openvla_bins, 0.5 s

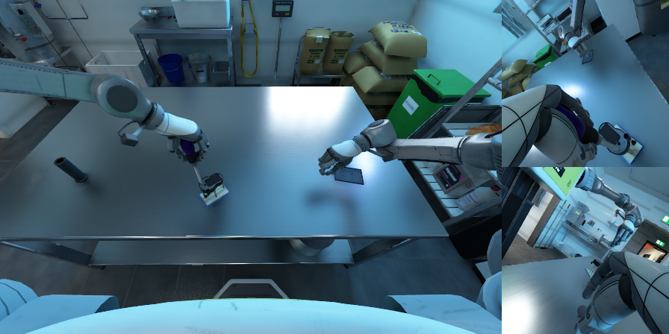R 276 26 696, -42 70 58, -85 -8 -52, 4, tips 17 36 122, 19 65 124, 7 47 80, -11 43 71. L -179 -30 555, -9 61 79, -94 22 -28, 20, tips 16 -34 132, 26 -71 134, 7 -69 133, -12 -46 60. Base. Head 0 52. Camera 647, 0 -61 -79

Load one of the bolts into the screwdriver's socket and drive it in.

172 118 148 123 200 144 9 128 128 128 128 128 128 128 128 128 128 128 128 128 128 128 128 128 128 13 128 128 128 128 128 128 128 128 128 128 128 128 128 128 128 128 128
